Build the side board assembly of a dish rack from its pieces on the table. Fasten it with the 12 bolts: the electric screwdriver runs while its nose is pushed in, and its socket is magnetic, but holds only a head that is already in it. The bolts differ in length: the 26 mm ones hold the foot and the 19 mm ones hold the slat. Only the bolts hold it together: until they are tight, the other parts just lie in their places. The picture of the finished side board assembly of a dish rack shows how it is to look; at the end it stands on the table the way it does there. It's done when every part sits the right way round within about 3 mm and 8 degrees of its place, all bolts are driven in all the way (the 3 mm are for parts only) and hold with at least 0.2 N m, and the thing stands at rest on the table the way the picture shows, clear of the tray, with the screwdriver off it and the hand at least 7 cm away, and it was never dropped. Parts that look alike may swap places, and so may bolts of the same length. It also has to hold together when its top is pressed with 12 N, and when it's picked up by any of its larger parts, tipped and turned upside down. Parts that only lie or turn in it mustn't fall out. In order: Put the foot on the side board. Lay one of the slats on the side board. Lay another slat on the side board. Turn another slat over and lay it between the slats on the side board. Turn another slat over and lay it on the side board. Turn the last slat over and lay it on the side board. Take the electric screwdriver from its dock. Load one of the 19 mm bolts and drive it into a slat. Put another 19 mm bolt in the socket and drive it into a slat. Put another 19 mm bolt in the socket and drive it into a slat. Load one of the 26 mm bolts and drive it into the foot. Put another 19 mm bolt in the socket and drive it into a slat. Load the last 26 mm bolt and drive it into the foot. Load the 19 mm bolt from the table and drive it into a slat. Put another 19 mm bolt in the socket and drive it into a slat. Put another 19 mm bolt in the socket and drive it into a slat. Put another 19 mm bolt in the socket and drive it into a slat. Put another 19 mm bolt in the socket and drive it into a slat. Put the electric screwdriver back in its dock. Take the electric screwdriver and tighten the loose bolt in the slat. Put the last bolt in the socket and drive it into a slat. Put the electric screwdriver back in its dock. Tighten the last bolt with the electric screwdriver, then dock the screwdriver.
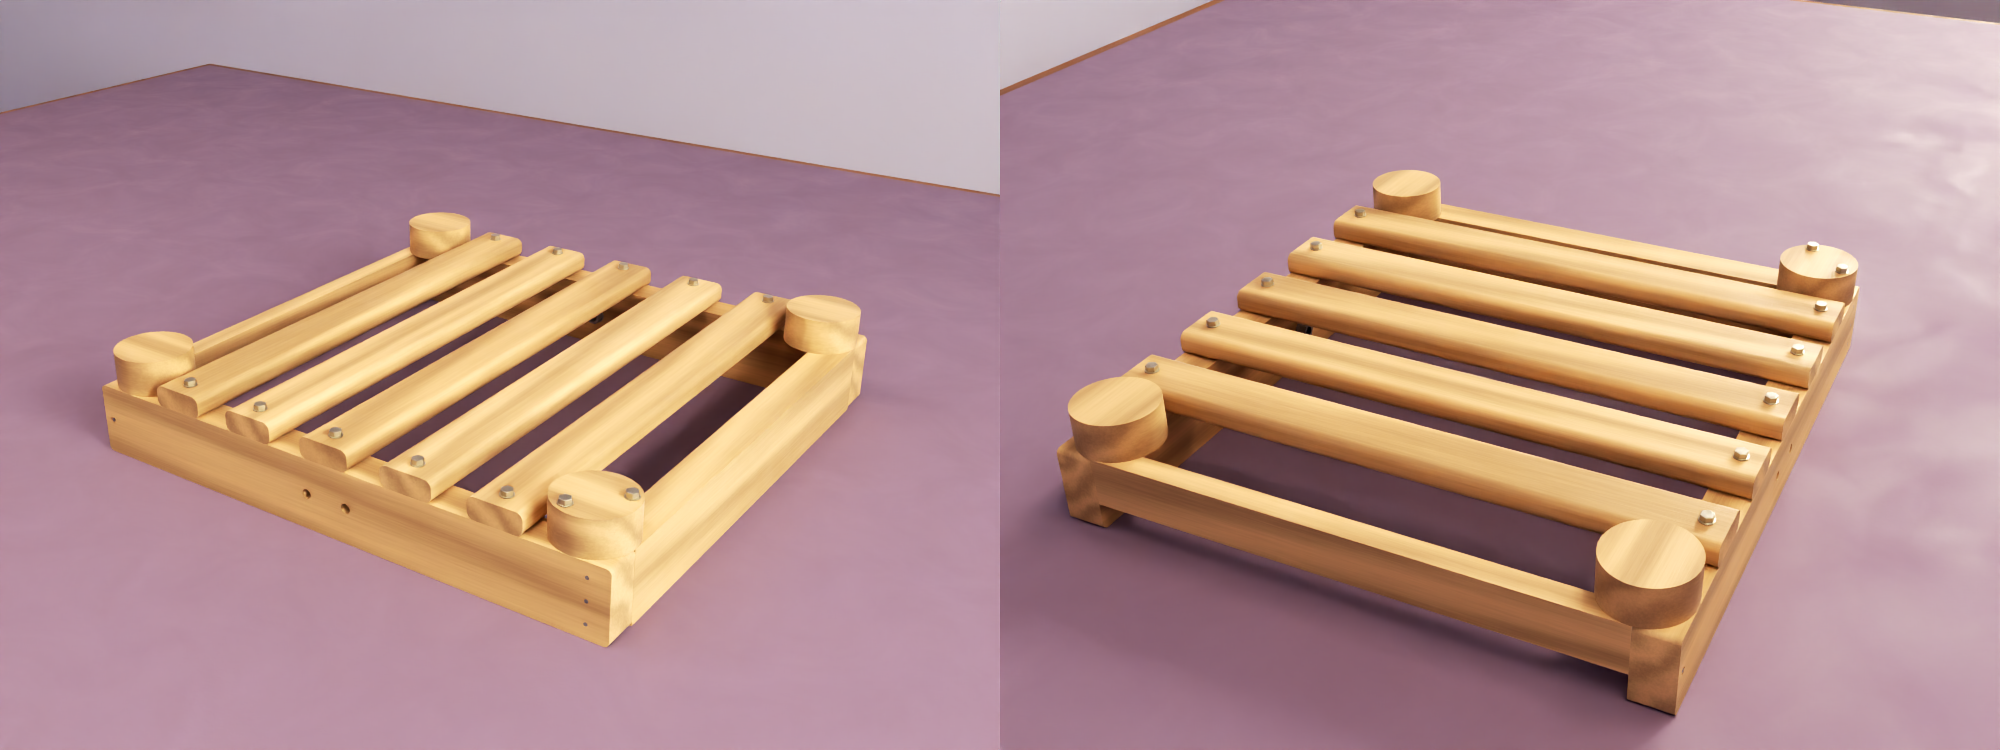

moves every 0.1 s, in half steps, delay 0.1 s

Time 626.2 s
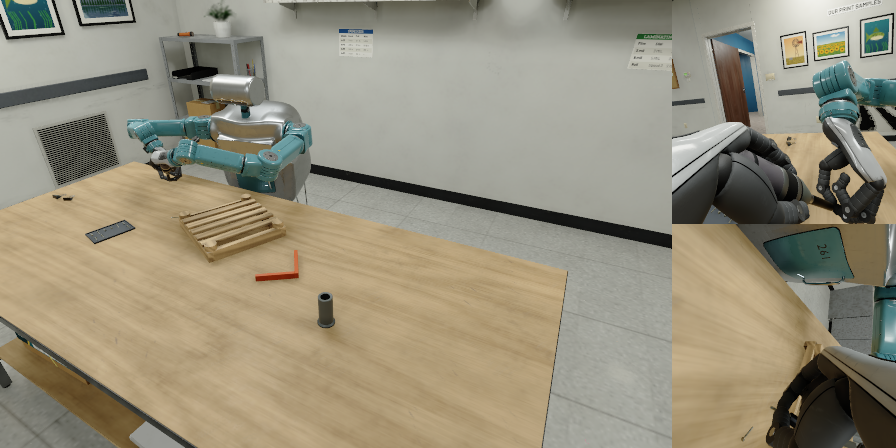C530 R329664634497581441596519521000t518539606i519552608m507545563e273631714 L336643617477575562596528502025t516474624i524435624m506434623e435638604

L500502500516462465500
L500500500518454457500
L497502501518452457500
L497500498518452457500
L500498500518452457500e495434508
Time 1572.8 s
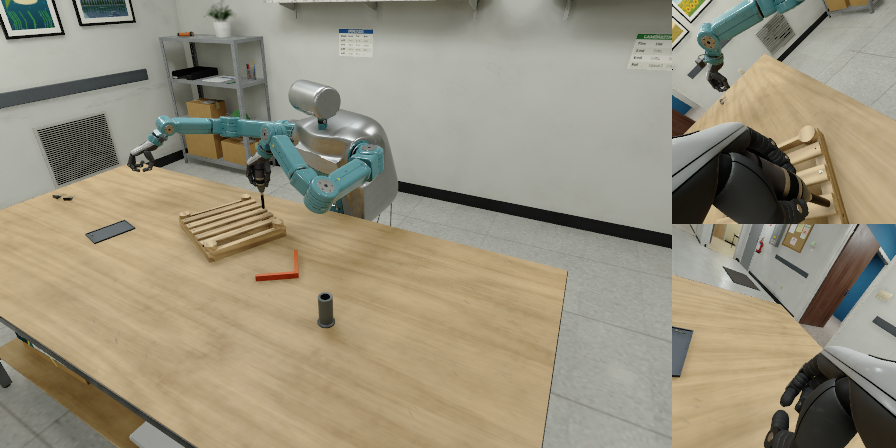C530 R295660648494596474402490485001t518535606i519558607m506544574e379630709 L429653599506600496586493449026t517472623i524432624m506431624e486638539

hold
L501500503
L499500504
L498500503
hold
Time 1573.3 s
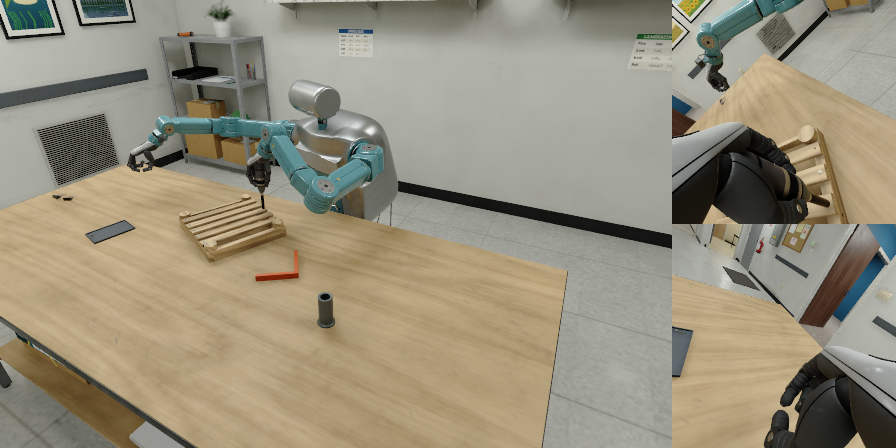C530 R295660648494596474402490485001t518535606i519558607m506544574e379630709 L429653599506600496586493449026t517472623i524432624m506431624e486638539

L498498499
L500498500
L503498499
L503500499500500500500
hold
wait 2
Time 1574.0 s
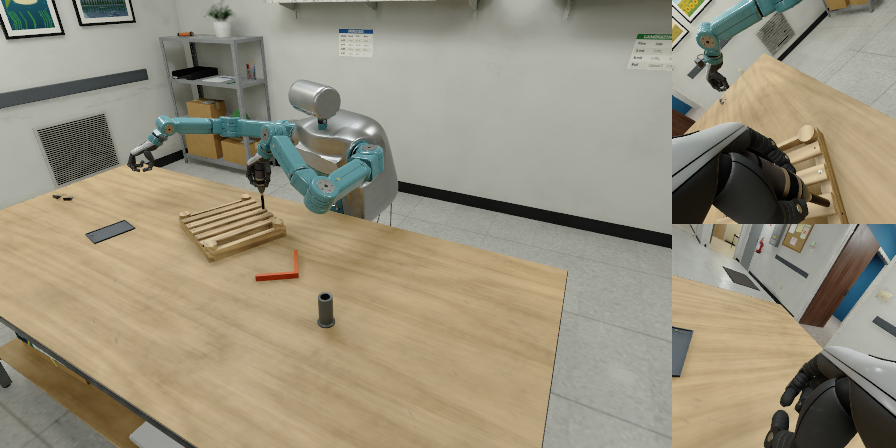C530 R295660648494596474402490485001t518535606i519558607m506544574e379630709 L429653599506600496586493449026t517472623i524432624m506431624e486638539

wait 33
Lt503471488
hold
hold
hold
hold
hold
hold
hold
hold
hold
hold
hold
hold
hold
hold
hold
hold
Lm499516493
hold
hold
hold
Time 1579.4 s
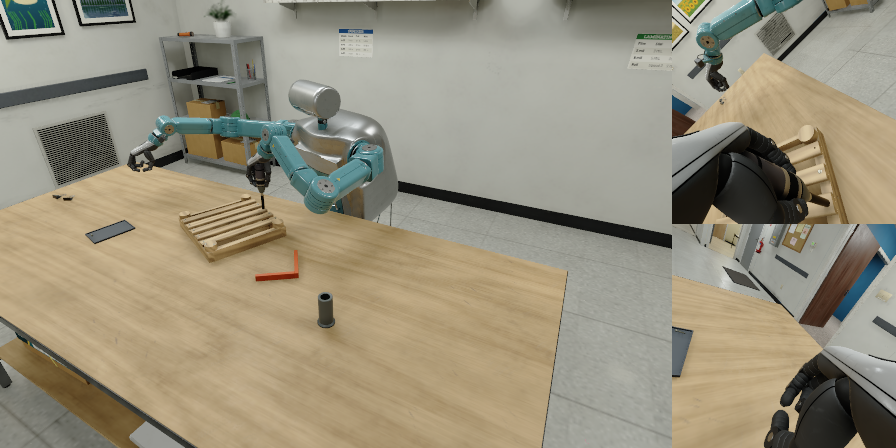C530 R295660648494596474402490485001t518535606i519558607m506544574e379630709 L429653599506600496586493449026t517472623i524432624m505431624e486638539

hold
hold
Lt502471488
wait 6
L497500501499500497500
L492500505495500492500
